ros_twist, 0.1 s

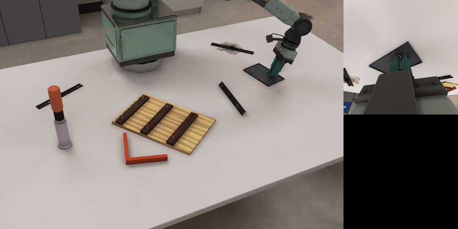R 330 466 24, -8 -30 -95, 97 -24 0, 11. Camera 1382 -508 884, -70 34 -63, 42 91 2

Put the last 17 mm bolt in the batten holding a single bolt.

twist: {linear: {x: -0.002, y: 0.001, z: -0.019}, angular: {x: 0.00, y: 0.00, z: 0.00}}
gripper: {position: 0.011}
